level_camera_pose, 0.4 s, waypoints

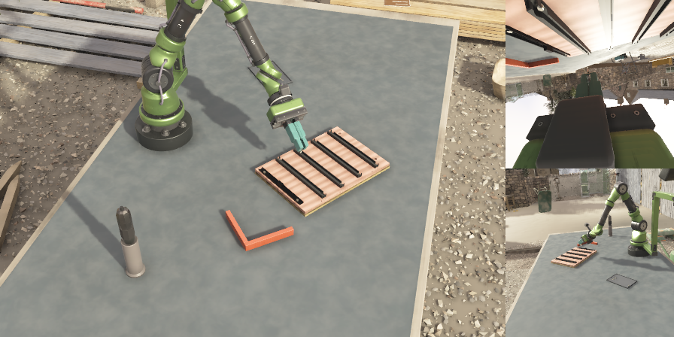R 112 1095 1334, 39 52 -76, 89 0 45, 5. Camera 1203, -1 66 75, 100 2 0
R528774584539552424589500545005

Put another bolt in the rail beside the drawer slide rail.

R539778562536541416592500539005
